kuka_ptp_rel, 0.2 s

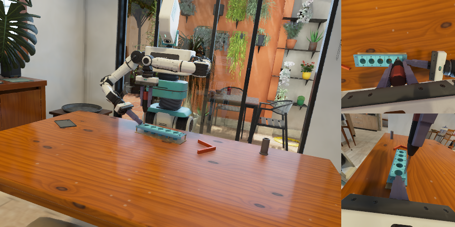R joints 12 47 -42 110 -84 46 -67, 356 -40 61, 8 87 -48, 100 -9 1, 0. L joints 87 15 -87 102 -91 93 89, 386 2 184, -1 0 -100, 3 -100 0, 34. Torso joints 376. Base. Camera 1725 634 500, -92 -32 -23, -35 93 10

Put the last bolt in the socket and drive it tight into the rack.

L: PTP_REL {A1 0.50, A2 -0.09, A3 0.44, A4 -0.11, A5 0.58, A6 0.46, A7 0.01}
L: GRIP(0.0)
